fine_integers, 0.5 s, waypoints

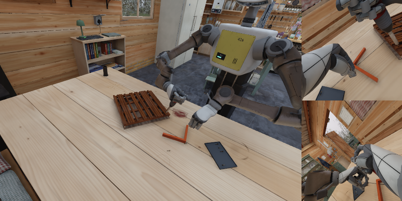R 581 122 228, -48 87 -9, 87 49 11, 0, tips 25 82 120, 25 84 101, 6 44 76, -12 37 70. L 579 186 84, 6 -14 -99, -99 -9 -5, 0, tips 19 -46 123, 20 -57 123, 7 -47 74, -11 -45 66. Base. Camera 1104 475 605, -50 -65 -57, -83 55 9
58052,12226,22752,-7976,-15437,-8846,0,2496,8211,12043,2504,8401,10051,570,4431,7642,-1189,3705,7026,57901,18610,8441,22656,-20731,2173,0,1890,-4616,12254,1958,-5651,12321,684,-4723,7425,-1066,-4461,6635,0,0,0

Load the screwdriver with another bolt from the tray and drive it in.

58020,12273,22326,-8008,-15498,-8819,49,2821,9610,10892,2483,7817,9889,564,4574,7299,-1254,3977,6667,57894,18611,8445,22657,-20732,2178,0,1973,-4827,12175,1979,-5449,12224,674,-4743,7462,-1065,-4460,6643,1,0,-1
